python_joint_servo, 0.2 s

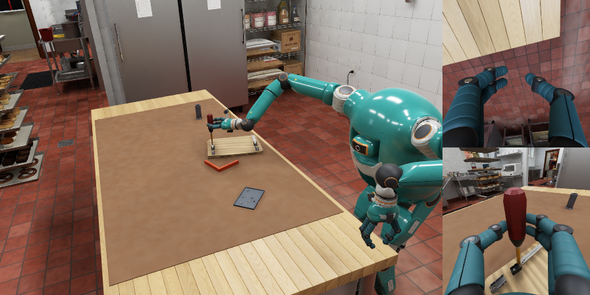R joints 102 89 -114 88 7 -67 -140, 607 -676 928, 59 -79 -15, -80 -60 0, 24, tips 0 -21 145, 12 21 146, -12 21 146. L joints 69 105 -48 118 -79 80 -161, 411 399 893, 0 0 -100, -96 27 0, 29, tips 0 24 145, 12 -22 146, -12 -23 146. Torso joints 405. Base. Camera 1092 1040 1669, -26 -85 -45, -94 33 -7
right.servo_j([1.778, 1.560, -1.991, 1.543, 0.119, -1.163, -2.442])
right.gripper.move(0.024)
right.move_thumb(0.000, -0.021, 0.145)
right.move_index(0.012, 0.021, 0.146)
right.move_middle(-0.012, 0.021, 0.146)
left.servo_j([1.207, 1.829, -0.832, 2.052, -1.384, 1.401, -2.805])
left.gripper.move(0.029)
left.move_thumb(0.000, 0.024, 0.145)
left.move_index(0.012, -0.022, 0.146)
left.move_middle(-0.012, -0.023, 0.146)
torso.move(0.405)
base.move(0.000, 0.000, 0.000)

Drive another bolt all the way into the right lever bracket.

right.servo_j([1.778, 1.536, -2.024, 1.525, 0.117, -1.163, -2.409])
right.gripper.move(0.009)
right.move_thumb(0.000, 0.000, 0.136)
right.move_index(0.012, 0.004, 0.140)
right.move_middle(-0.012, 0.002, 0.139)
left.servo_j([1.204, 1.826, -0.835, 2.049, -1.384, 1.398, -2.806])
left.move_index(0.012, -0.023, 0.146)
torso.move(0.406)
